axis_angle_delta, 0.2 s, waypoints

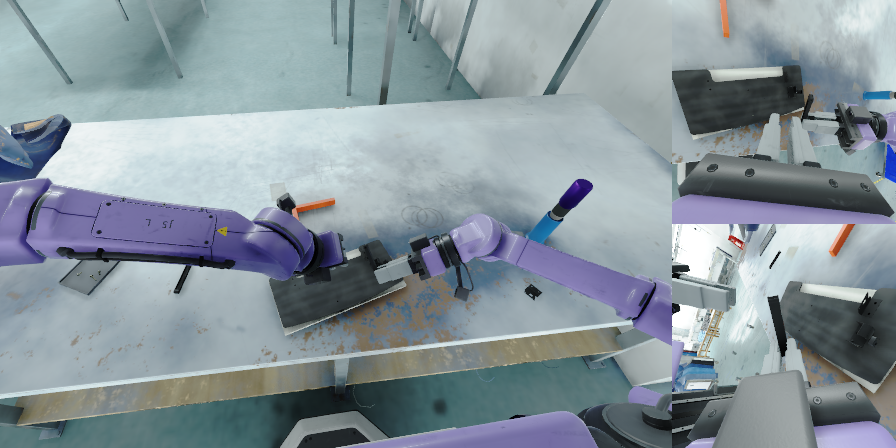R 413 -149 120, 0 88 -47, 69 -34 -64, 10. L 417 -51 191, 34 -43 -84, -9 -90 42, 16. Base. Camera 125 -11 675, 61 -8 -78, -14 -99 0

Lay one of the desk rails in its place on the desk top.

right position: -1.1 4.0 0.8; rotation: 0.34 0.48 -0.81 20.3; gripper: 0.0
left position: 0.9 -3.4 -1.5; rotation: 0.18 -0.93 -0.31 10.1
base: 0.0 0.0 -0.1
